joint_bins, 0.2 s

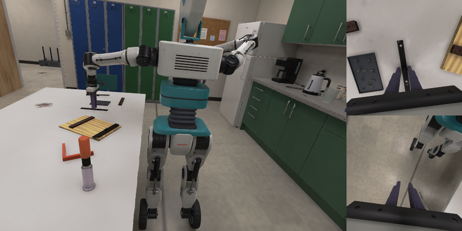R joints 127 43 -127 117 -70 71 -131, 400 -198 253, 0 0 -100, -22 98 0, 27. L joints 46 75 -70 62 92 -65 72, 382 625 23, 0 0 -100, -100 5 0, 25. Torso joints 407. Base. Camera -971 189 578, 91 -13 -40, -9 -99 11

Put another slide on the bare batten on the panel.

128 128 128 128 128 128 128 55 127 127 128 127 128 129 128 49 128 128 128 128
